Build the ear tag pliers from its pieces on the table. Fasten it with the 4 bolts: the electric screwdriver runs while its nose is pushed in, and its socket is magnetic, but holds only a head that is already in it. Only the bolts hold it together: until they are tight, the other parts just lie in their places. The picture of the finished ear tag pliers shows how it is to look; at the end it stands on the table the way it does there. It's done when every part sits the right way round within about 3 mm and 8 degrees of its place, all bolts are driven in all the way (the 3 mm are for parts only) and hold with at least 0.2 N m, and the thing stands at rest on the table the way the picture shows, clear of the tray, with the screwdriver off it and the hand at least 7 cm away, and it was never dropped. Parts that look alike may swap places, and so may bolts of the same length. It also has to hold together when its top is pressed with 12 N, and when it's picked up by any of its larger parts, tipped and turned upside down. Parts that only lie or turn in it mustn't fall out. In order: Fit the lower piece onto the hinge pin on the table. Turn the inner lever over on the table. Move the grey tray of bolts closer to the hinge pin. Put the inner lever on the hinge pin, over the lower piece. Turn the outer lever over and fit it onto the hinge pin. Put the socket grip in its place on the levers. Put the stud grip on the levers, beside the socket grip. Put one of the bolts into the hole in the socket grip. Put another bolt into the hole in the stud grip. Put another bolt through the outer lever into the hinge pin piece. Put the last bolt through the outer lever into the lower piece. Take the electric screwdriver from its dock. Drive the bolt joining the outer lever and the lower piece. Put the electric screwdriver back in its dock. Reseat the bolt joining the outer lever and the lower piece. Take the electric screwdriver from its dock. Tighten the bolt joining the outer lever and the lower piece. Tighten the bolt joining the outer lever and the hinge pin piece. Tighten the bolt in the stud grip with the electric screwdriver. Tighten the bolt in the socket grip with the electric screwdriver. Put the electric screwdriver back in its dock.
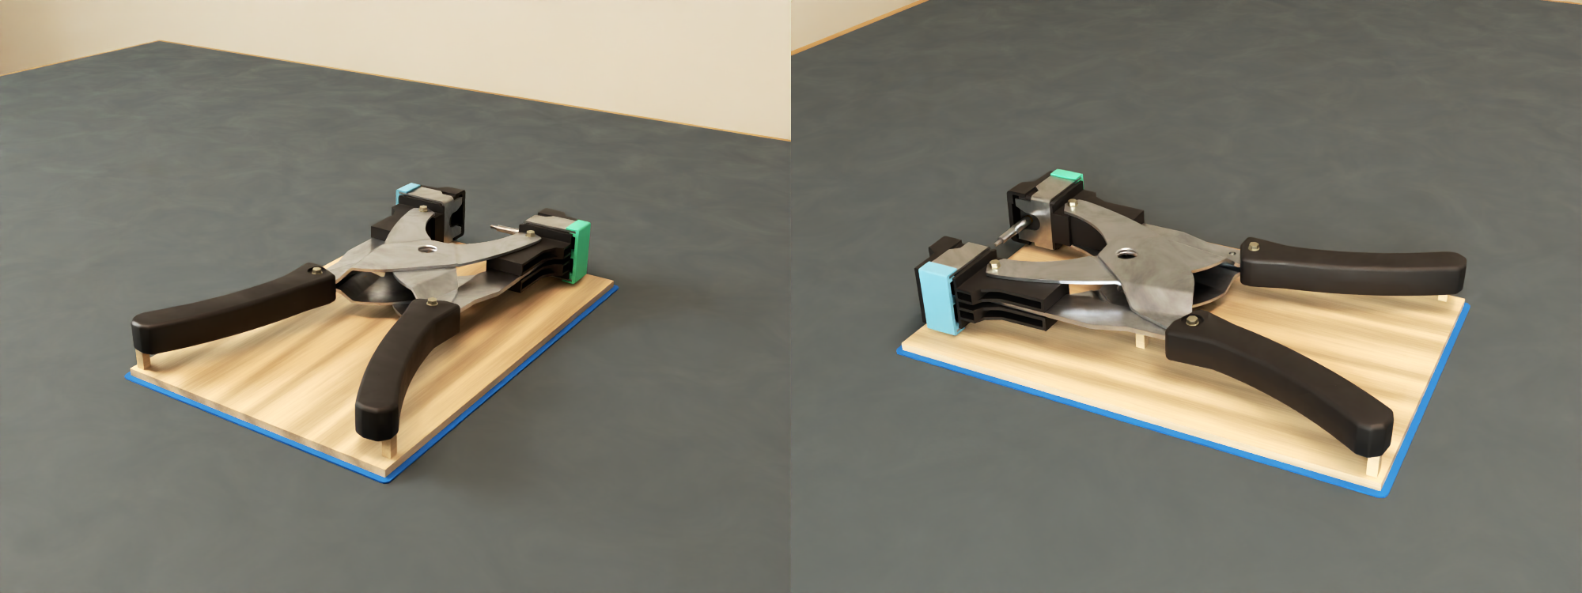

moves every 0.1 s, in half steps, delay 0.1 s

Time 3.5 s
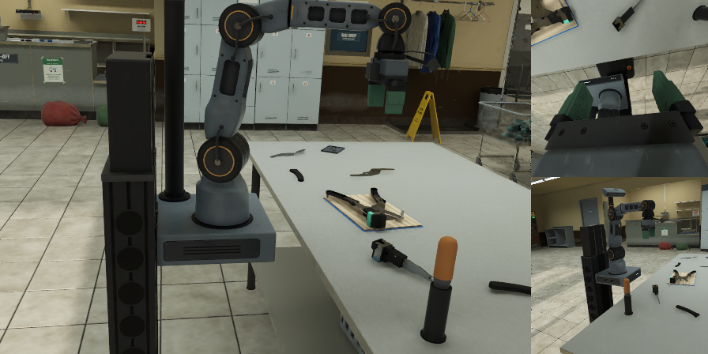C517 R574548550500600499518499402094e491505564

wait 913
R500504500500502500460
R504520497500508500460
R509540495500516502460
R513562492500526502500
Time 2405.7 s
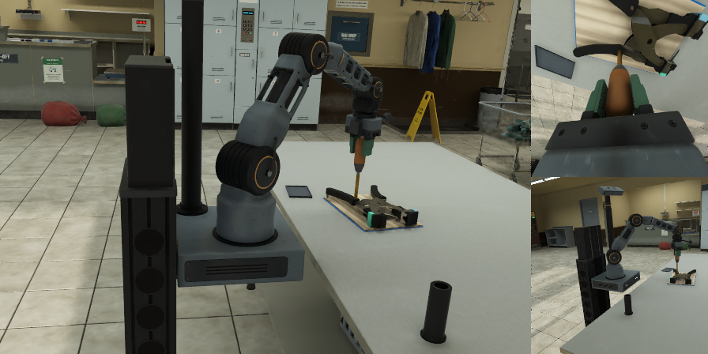C517 R581596637500600501570500428034e528519576

hold
hold
hold
hold
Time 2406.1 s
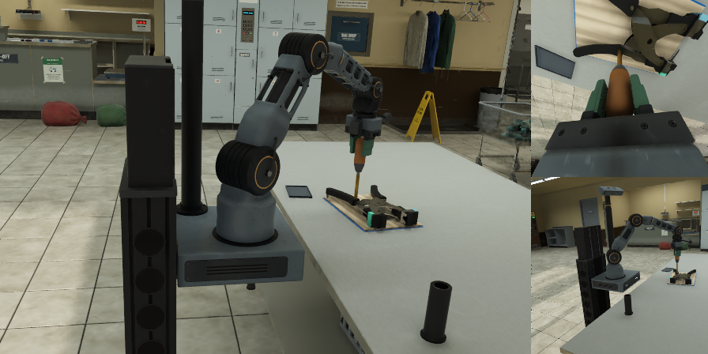C517 R581596637500600501570500428034e528519576

hold
hold
hold
hold
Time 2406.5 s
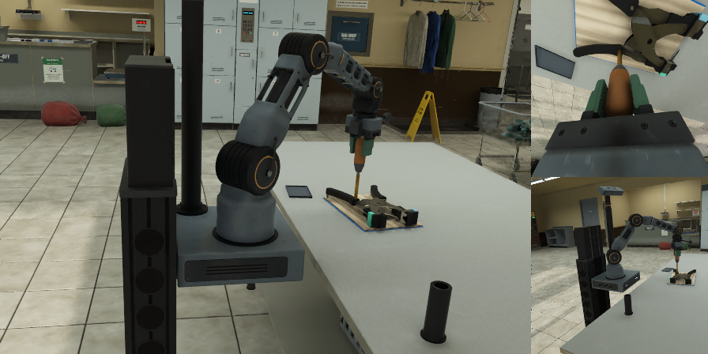C517 R581596637500600501569500428034e528519576

hold
hold
hold
hold
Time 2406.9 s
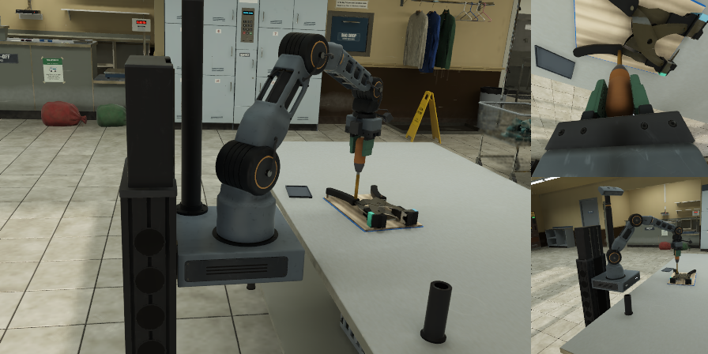C517 R581596637500600501569500428034e528519576

hold
hold
hold
hold
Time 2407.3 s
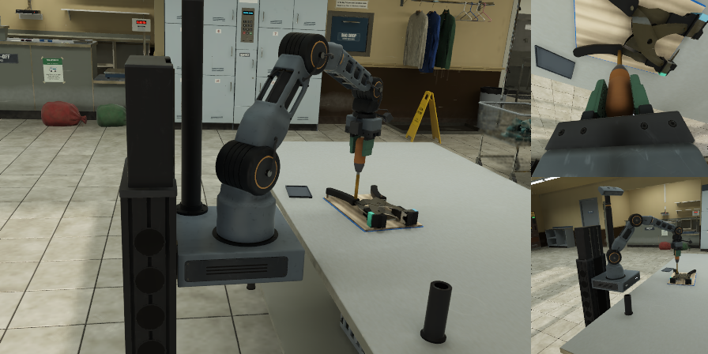C517 R581596637500600501569500428034e528519576

hold
hold
hold
hold
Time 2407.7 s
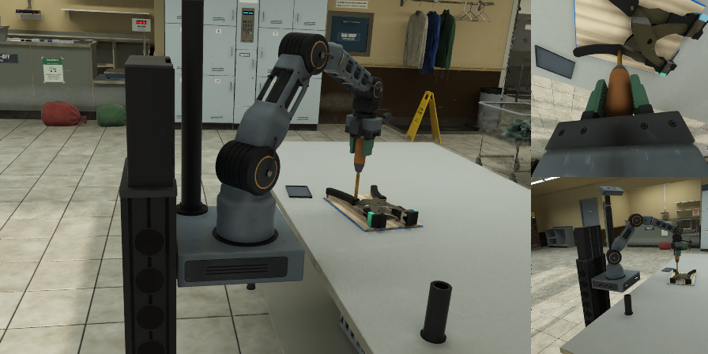C517 R581596637500600501569500428034e528519576

hold
hold
hold
hold
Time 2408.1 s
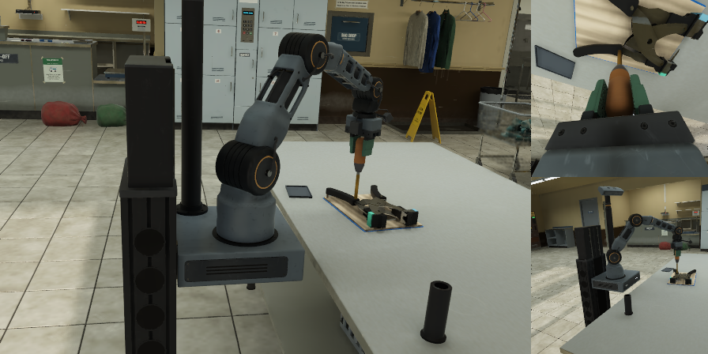C517 R581596637500600501569500428034e528519576

hold
hold
hold
hold
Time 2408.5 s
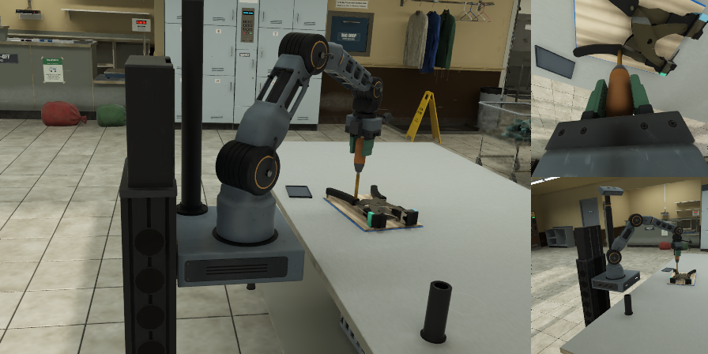C517 R581596637500600501569500428034e528519576

hold
hold
hold
R500508498
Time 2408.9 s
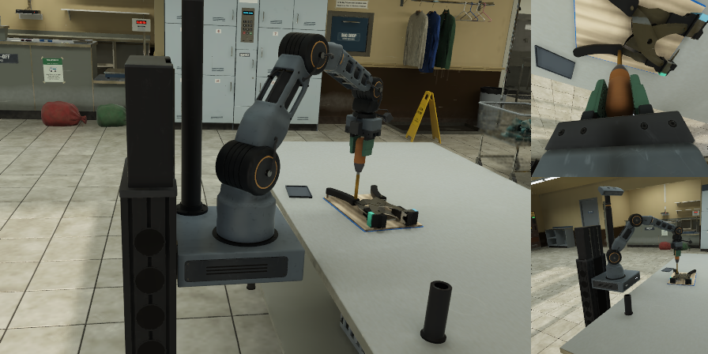C517 R581596637500600501569500428034e528519576

R500502498
R502490500
R507478503
R521468507
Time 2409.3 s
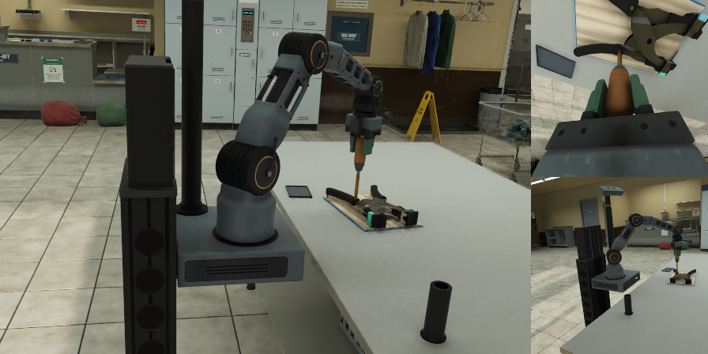C517 R581595637500600501569500428034e528519576

R539462514
R558472522
R573484526
R575500525
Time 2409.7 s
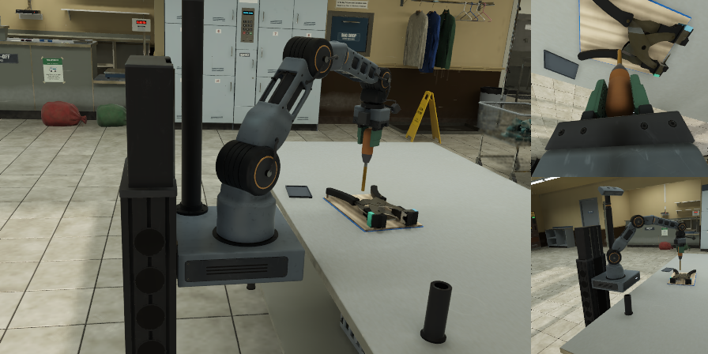C517 R588588640500600500569500428034e532523579

R568514524
R551520519
R530520512
R513512504
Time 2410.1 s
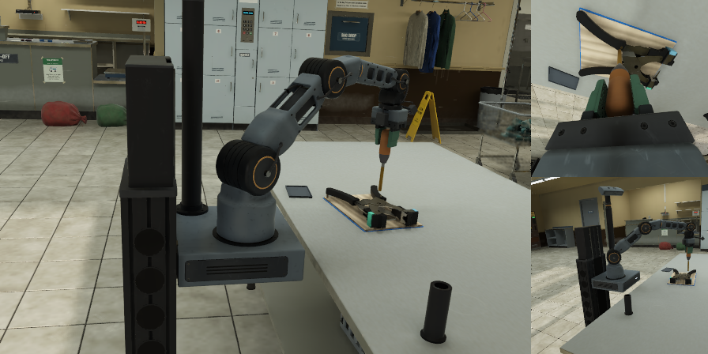C517 R602591645500600500569500428034e542535585

hold
hold
hold
hold
hold
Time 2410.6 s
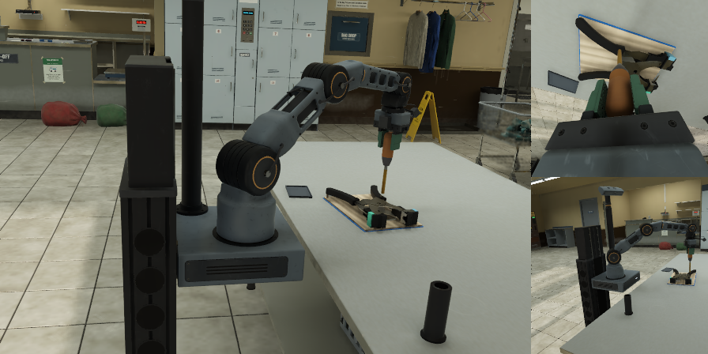C517 R604592646500600500569500428034e543537586

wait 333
R499500496
R497500494
R495500491502498500500
R493500491
R493500493
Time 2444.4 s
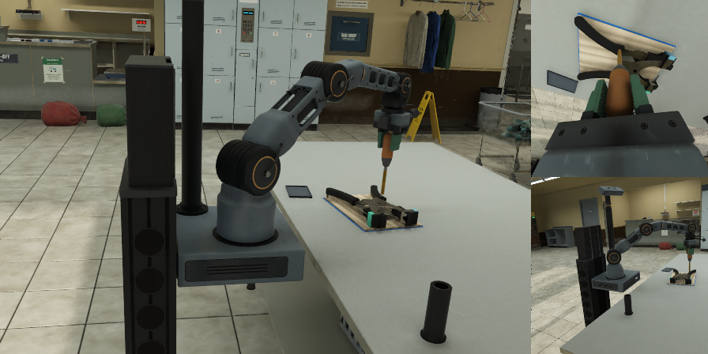C517 R603593645500600501570501428034e543536585

R495500497
hold
hold
hold
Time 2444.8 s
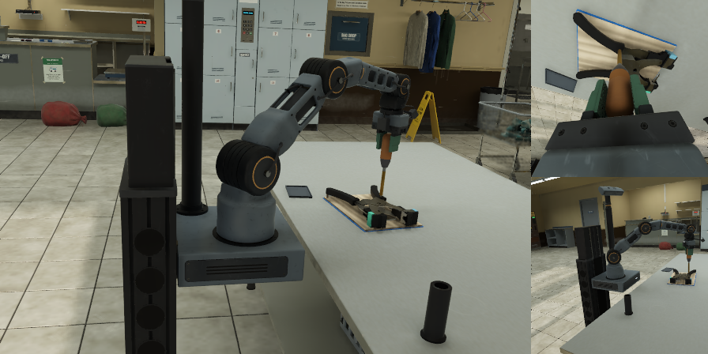C517 R602593644500600501570501429034e542534584

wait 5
R500502500
R500506500
R500510500
R500514500
hold
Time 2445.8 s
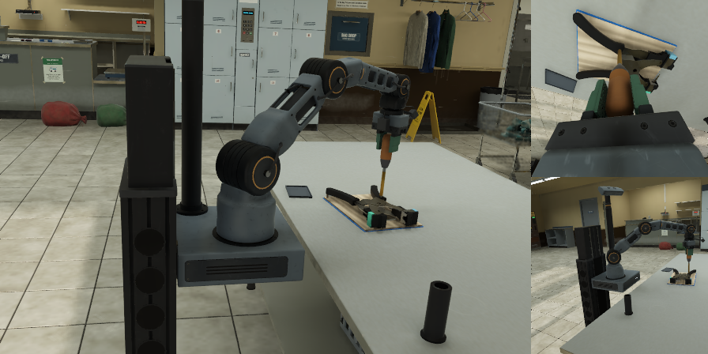C517 R602594644500600501570501429034e542534585

hold
R500510500
hold
R500510500
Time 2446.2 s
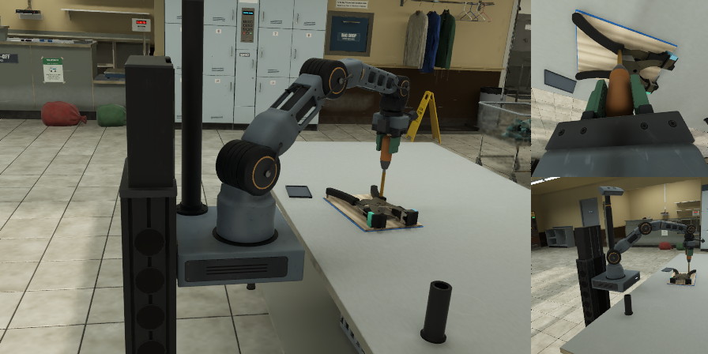C517 R602595644500600501570501429034e542535585

hold
R500512500
hold
hold
